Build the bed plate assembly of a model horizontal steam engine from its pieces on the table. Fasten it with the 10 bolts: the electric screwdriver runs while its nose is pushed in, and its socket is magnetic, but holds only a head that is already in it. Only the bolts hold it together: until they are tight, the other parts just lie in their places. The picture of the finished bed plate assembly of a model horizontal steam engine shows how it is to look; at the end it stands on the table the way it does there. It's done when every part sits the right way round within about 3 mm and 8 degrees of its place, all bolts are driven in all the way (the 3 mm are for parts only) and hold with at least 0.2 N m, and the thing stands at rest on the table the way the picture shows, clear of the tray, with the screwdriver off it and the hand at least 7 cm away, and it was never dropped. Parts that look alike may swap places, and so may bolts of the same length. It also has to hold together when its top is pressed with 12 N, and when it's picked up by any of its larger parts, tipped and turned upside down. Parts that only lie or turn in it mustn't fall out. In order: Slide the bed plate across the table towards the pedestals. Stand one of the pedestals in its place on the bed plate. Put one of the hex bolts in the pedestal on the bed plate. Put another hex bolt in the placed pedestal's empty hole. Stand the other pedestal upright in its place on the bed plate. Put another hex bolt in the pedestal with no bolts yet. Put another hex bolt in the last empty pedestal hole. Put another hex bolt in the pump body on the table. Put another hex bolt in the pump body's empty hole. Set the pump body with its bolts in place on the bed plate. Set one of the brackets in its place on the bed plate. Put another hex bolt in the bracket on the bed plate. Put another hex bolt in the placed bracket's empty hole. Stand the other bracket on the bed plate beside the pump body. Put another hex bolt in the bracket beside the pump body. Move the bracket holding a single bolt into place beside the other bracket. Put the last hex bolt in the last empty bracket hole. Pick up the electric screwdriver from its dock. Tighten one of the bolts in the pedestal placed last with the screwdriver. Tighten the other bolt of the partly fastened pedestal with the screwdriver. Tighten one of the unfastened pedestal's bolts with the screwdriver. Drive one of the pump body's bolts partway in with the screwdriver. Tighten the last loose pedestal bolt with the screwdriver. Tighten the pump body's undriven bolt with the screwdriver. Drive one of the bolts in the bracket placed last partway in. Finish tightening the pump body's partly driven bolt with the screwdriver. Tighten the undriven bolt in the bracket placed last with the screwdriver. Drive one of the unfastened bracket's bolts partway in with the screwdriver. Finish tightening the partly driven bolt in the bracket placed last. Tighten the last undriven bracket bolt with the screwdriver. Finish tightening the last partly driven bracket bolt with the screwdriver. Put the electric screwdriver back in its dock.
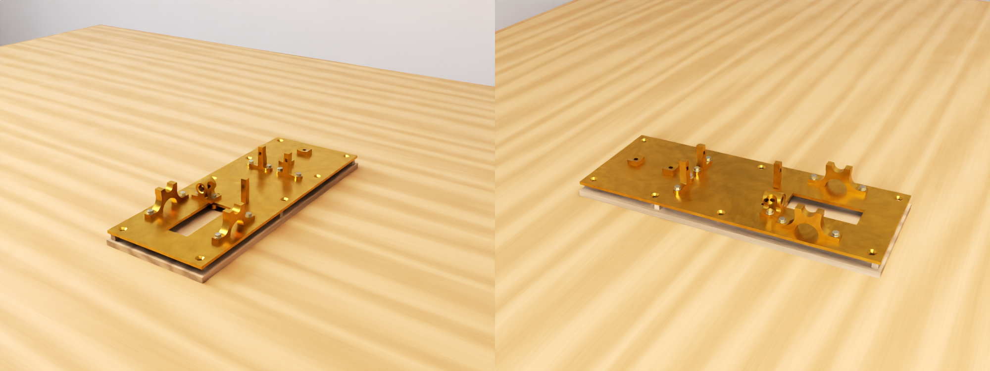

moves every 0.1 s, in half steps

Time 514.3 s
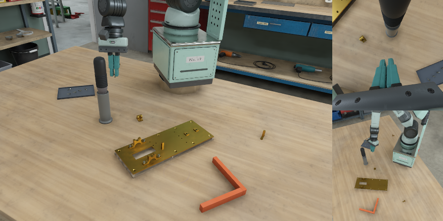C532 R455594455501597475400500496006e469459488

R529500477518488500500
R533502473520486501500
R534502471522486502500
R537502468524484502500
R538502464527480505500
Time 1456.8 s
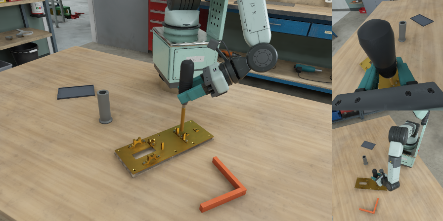C532 R511584404415553506506499600042e537485439

R503508503
R500512500
R500512500
R500512500
R501510498
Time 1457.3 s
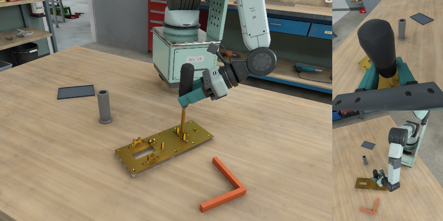C532 R512587404415553506506499600042e538488438

R501508498
hold
R500504500
hold
R500502500
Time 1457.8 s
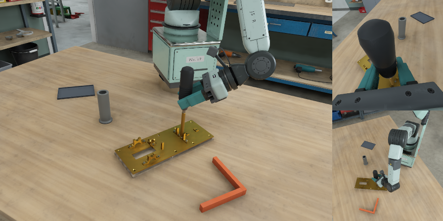C532 R512589404415553506506499600042e538489437

R500502500
hold
hold
R503500500
hold
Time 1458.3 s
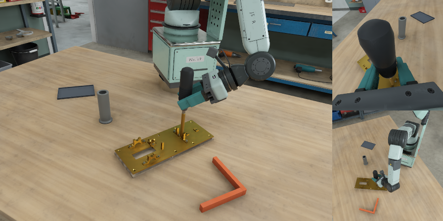C532 R512589404415553506506499600042e538489437

R502500501
hold
hold
hold
hold
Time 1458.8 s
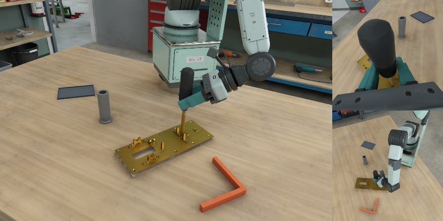C532 R512590404415553506506499600042e538489437

hold
hold
R500502500
R500504500
R500508500
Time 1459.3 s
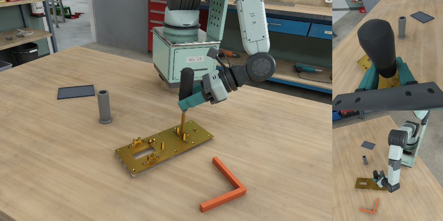C532 R512590404415553506506499600042e539490437

hold
hold
hold
hold
R499506502
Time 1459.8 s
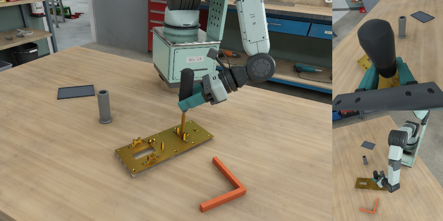C532 R512590404415553506506499600042e539490437

hold
hold
hold
R500506500
hold
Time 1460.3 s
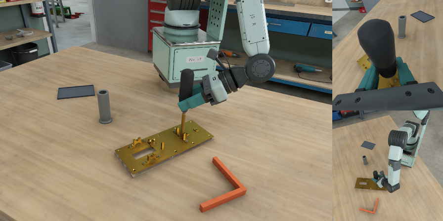C532 R512591404415553506506499600042e539490437

hold
hold
R499506502
hold
hold
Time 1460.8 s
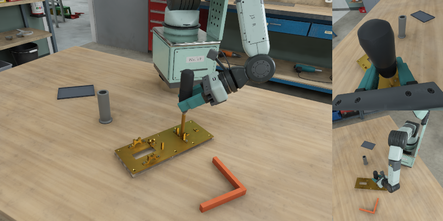C532 R512591404415553506506499600042e539491437

hold
R499506502
hold
hold
hold
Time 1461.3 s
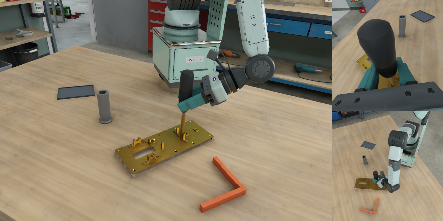C532 R512591404415553506506499600042e539491437

R500506500
hold
hold
hold
R499506502
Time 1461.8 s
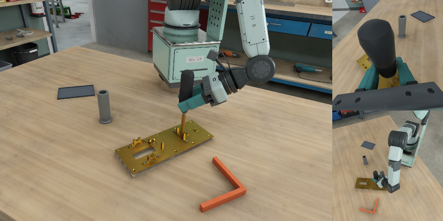C532 R512591404415553506506499600042e539491437

hold
hold
hold
hold
R499506502
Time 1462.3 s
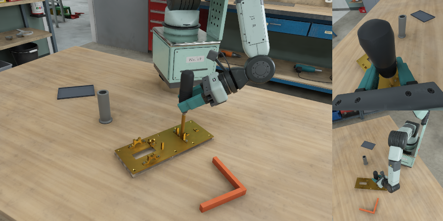C532 R512591404415553506506499600042e539491437

hold
hold
hold
hold
R500506500
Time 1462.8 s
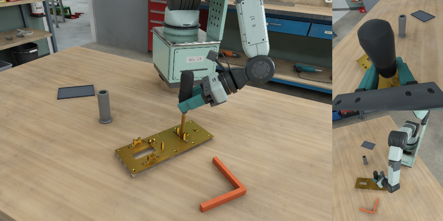C532 R512592404415553506506499600042e539491437

hold
hold
R499506502
hold
hold
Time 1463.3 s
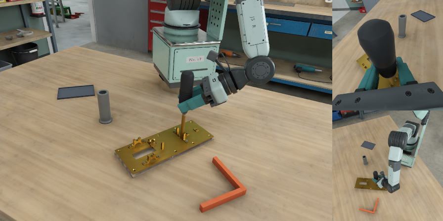C532 R512592404415553506506499600042e539491436

hold
hold
hold
hold
hold
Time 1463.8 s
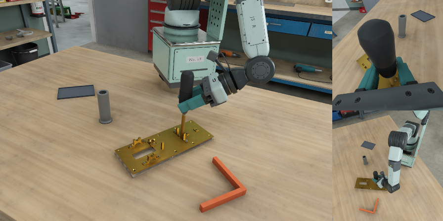C532 R512592404415553506506499600042e539491436

hold
hold
hold
hold
hold
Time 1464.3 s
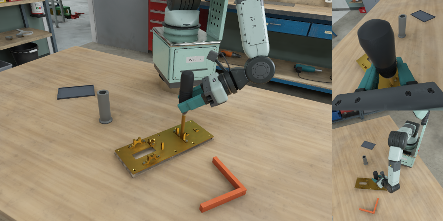C532 R512592404415553506506499600042e539491436

hold
hold
hold
hold
hold
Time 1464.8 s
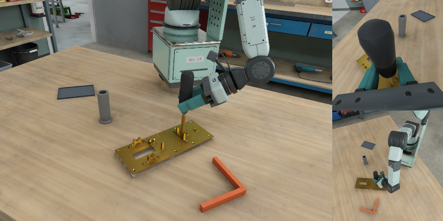C532 R512592404415553506506499600042e539491436

hold
hold
hold
hold
hold
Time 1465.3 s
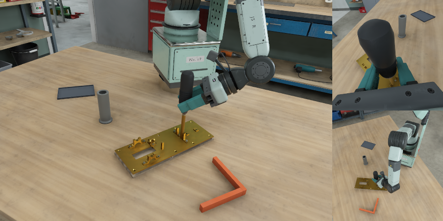C532 R512592404415553506506499600042e539491436

hold
hold
hold
hold
hold
